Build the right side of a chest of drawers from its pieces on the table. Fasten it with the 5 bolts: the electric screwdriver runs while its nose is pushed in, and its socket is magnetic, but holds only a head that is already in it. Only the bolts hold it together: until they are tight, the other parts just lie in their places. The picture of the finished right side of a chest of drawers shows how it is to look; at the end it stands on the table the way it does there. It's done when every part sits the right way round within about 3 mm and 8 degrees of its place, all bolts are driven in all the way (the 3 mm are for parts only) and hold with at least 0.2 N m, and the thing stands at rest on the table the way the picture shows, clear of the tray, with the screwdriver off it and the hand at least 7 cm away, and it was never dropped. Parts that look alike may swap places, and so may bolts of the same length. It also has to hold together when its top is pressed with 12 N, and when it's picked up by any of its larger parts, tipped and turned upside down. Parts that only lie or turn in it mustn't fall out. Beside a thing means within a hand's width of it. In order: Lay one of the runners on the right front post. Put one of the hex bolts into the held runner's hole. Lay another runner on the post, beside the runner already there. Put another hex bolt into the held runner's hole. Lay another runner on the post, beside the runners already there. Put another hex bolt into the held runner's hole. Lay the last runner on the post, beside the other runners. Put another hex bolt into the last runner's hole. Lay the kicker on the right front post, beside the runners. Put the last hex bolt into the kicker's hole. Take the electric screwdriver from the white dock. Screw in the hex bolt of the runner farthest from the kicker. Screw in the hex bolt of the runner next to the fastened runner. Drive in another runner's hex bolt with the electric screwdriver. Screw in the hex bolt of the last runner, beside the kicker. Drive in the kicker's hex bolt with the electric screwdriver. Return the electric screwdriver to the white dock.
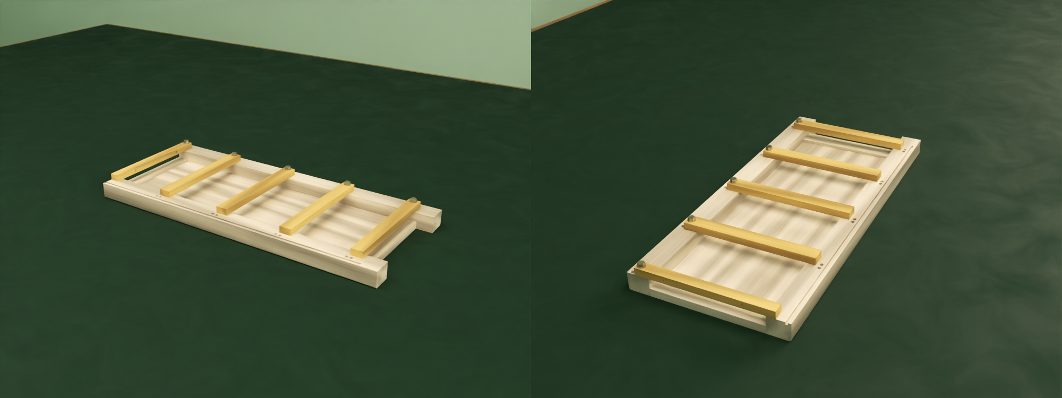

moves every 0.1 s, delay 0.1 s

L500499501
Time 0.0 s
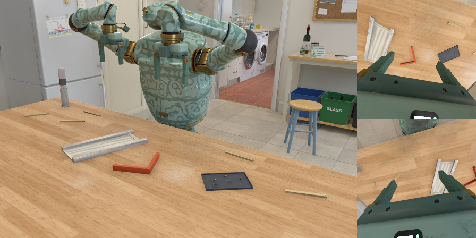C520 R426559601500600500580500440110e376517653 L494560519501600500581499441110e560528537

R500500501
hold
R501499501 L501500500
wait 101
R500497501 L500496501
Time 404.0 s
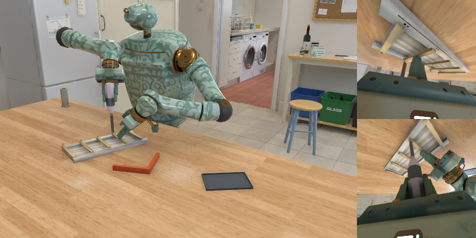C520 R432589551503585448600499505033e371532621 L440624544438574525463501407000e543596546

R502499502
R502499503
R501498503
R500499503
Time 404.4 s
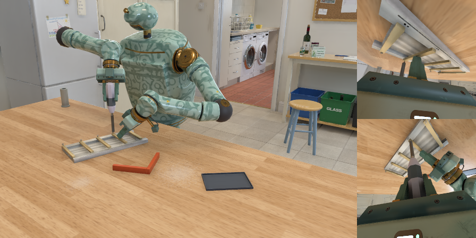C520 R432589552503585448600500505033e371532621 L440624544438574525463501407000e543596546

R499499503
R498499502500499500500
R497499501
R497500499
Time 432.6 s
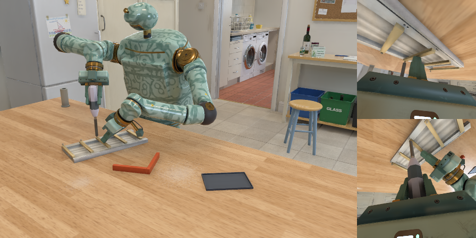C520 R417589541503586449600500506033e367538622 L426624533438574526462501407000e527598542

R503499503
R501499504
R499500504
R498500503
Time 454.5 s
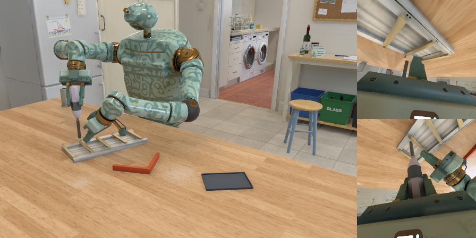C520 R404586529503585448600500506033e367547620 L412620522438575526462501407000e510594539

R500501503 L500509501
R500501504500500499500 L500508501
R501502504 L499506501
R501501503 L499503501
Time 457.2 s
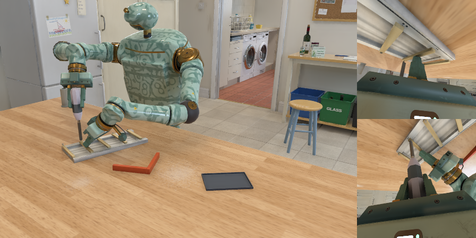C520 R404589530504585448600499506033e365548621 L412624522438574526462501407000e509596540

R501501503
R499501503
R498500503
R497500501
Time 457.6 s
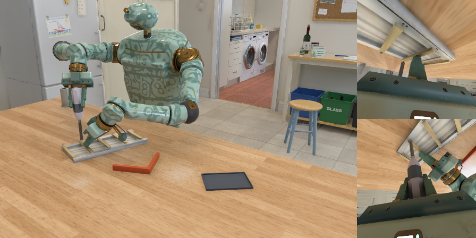C520 R404589531504585448600499506033e365548622 L412624522438574526462501407000e509596540

R497501500
R498500498
R499500497
R501500497
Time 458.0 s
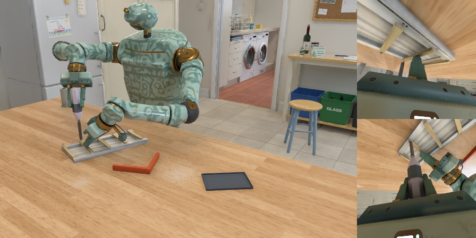C520 R403589531504585448600498506033e364548622 L412624522438574526462500407000e509596540

R501499498
R502499499
R502499501
R502499502
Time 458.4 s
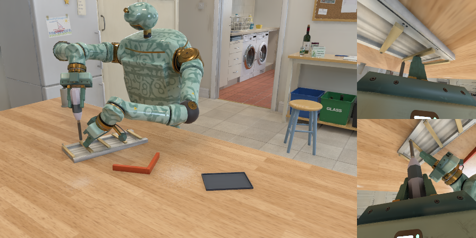C520 R404589531504586449600499506033e365548621 L412624522438574526462501407000e509596540

R501500502
R500500502
R499500502
R498500501
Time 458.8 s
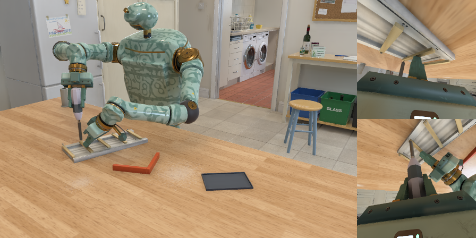C520 R404589531504585448600499506033e364548622 L412624522438574526462501407000e509596540

R498500500
R499500499
R500500498
R501500498
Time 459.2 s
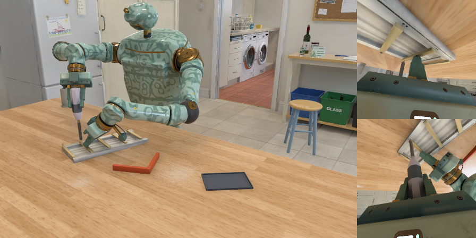C520 R403589531505585448600498506033e364549622 L412624522438574526462501407000e509596540

R501500499
R501500500
R501500501
hold
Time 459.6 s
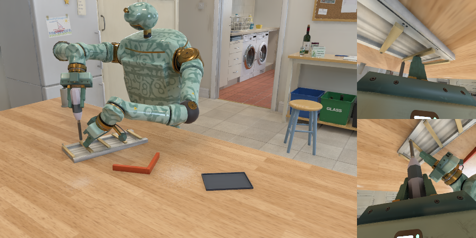C520 R404589531504586449600499506033e365548621 L412624522438574526462500407000e509596540

hold
R500500500
R499500499
hold
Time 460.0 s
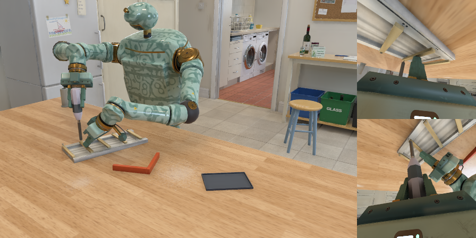C520 R404589531504585448600499506033e365548621 L412624522438574526462500407000e509596540

hold
hold
hold
hold
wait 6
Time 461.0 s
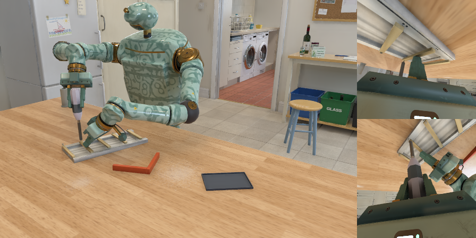C520 R404589531504586449600498506033e365548621 L412624522438574526462500407000e509596540

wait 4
R498500499
R498500498
R498500497
R500500497
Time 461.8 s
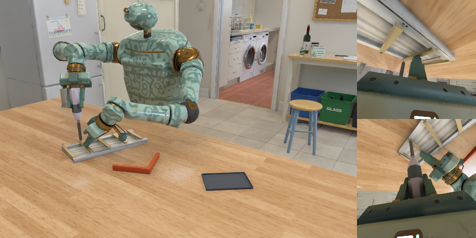C520 R403589531505586449600498506033e365549621 L412624522438574526462500407000e509596540

R502500497
R503500499 L500502501
R504500500
R503500502
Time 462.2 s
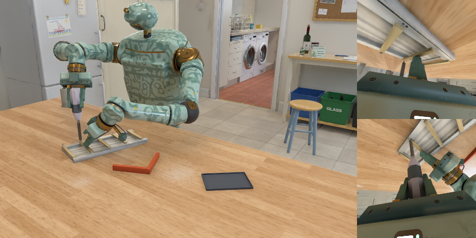C520 R404589530503586449600499506033e366548621 L412624522438574525462500407000e509596540

R503500503
R502500503
R500500503
R499500503
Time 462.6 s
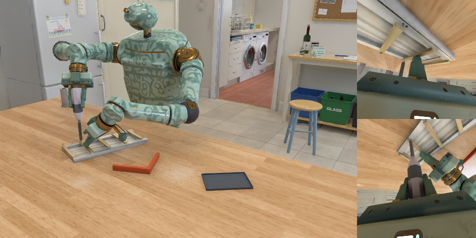C520 R404589531503585448600500506033e365548621 L412624522438574525462500407000e509596540

R498500503
R497500501
R497500499
R498500498
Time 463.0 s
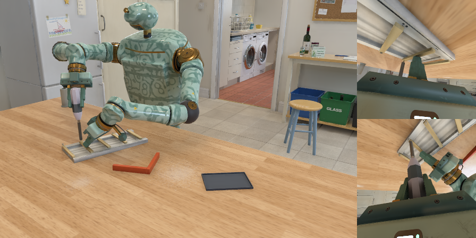C520 R403589531505585448600498506033e364549622 L412624522438574525462500407000e509596540

R500500498
R501500498
R501500498
R502500499
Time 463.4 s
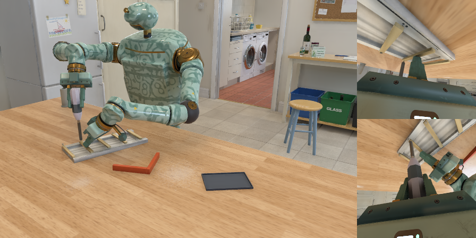C520 R404589531504586449600498506033e365549621 L412624522438574525462500407000e509596540

R503500500
R503500501
R502500502
R500500502
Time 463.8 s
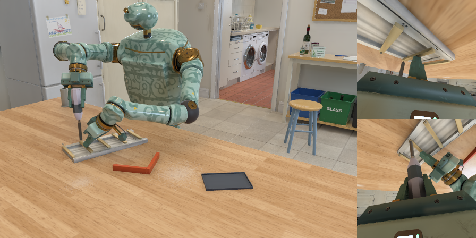C520 R404589531503586448600500506033e365548621 L412624522438574525462500407000e509596540

R498500501
R497500500
R497500500
R498499499
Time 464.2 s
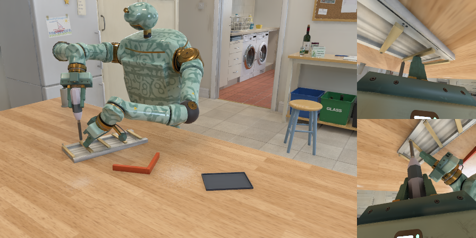C520 R403589531505585448600498506033e364549622 L412624522438574525462500407000e509596540

R500499498
R501499498
R502499499
R502499500
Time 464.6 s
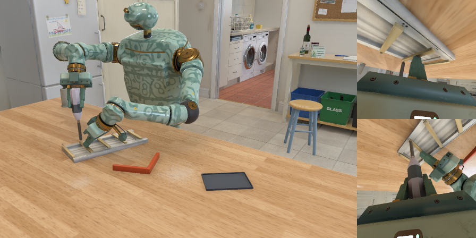C520 R404589531504586449600499506033e365549621 L412624522438574525462500407000e509596540

hold
R501499501
R500499502
R499499501
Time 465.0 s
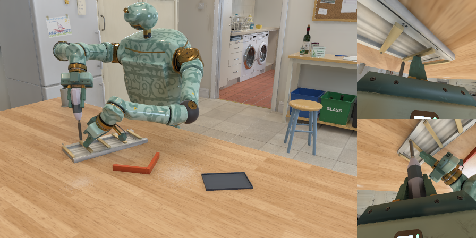C520 R404589531504586448600499506033e365548621 L412624522438574525462500407000e509596540

R498499500
hold
R499500499
R500500499
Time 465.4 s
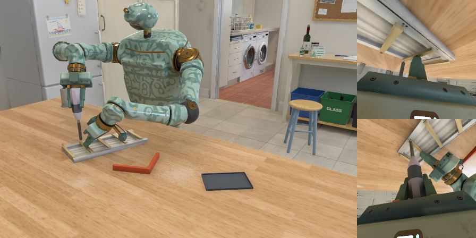C520 R403589531504586448600498506033e365549622 L412624522438574525462500407000e509596540

R501500499
hold
R500500500
hold
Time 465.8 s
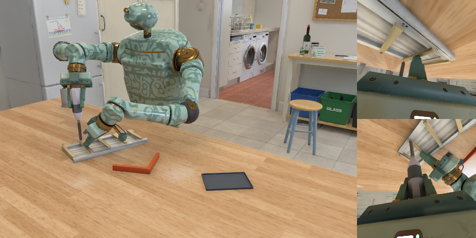C520 R404589531504586449600499506033e365549621 L412624522438574525462500407000e509596540

hold
R500500500
hold
hold
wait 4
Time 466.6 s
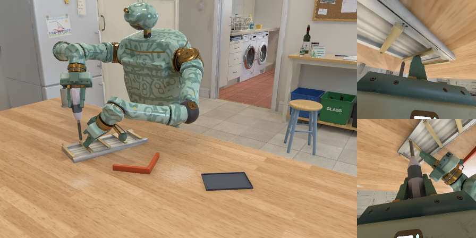C520 R404589531504586449600499506033e365549621 L412624522438574525462500407000e509596540

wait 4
R500501500
R500502500
R500503500
R500503500
R500503500
hold
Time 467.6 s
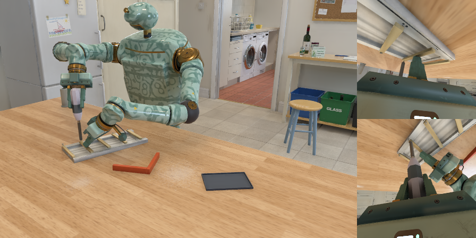C520 R404590531504586448600499506033e365549621 L412624522438574525462500407000e509596540

R500503499
R500504499
hold
hold
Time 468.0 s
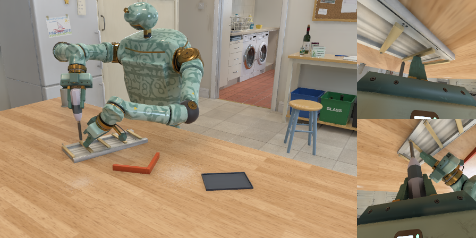C520 R404590531504586448600499506033e365549621 L412624522438574525462500407000e509596540

hold
R500504500
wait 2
R499504499
hold
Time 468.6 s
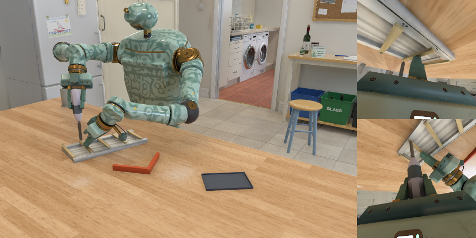C520 R404590531504585448600499506033e365549621 L412624522438574525462500407000e509596540

hold
hold
R500504499
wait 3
R500504500
hold
hold
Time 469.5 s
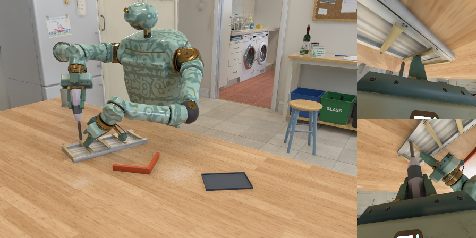C520 R404590531504585448600499506033e365549621 L412624522438574525462500407000e509596540

hold
R499504499
hold
hold
R500505499
hold
R500504499
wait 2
